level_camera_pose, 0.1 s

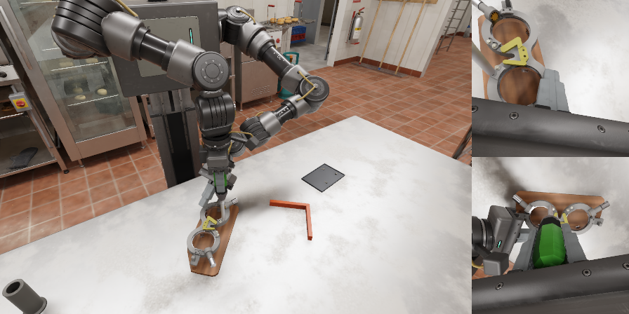R -48 444 493, 1 100 0, 4 0 -100, 33. L -111 574 542, -47 64 -60, -79 0 61, 0. Base. Camera 642, -1 59 81, 100 2 0
R488611373501600500504500400033 L472644385453564440421500561000 B500500500

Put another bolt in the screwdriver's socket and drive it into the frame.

R488611373501600500504500400001 L472643386
